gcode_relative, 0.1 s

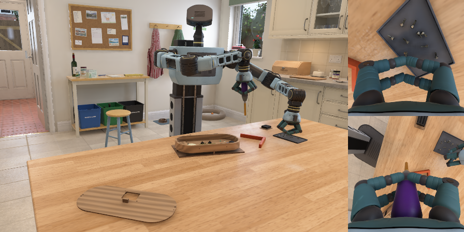R 358 159 978, -1 13 -99, 81 59 7, 4, tips 19 -10 108, 19 10 107, -19 13 108, -19 -12 107. L 532 332 783, 0 -9 -100, 35 93 -9, 0, tips 19 4 108, 19 -5 108, -19 -8 108, -19 2 104. Base. Camera 1621 -702 1228, -91 32 -25, 33 94 2

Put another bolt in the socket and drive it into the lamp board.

T1 G91 G1 X1.0 Y-2.5 Z-2.5 A2.0 B-0.4 C3.0 S0.0
T2 G91 G1 X-7.0 Y-3.4 Z0.5 A-1.7 B0.8 C5.5 S0.0
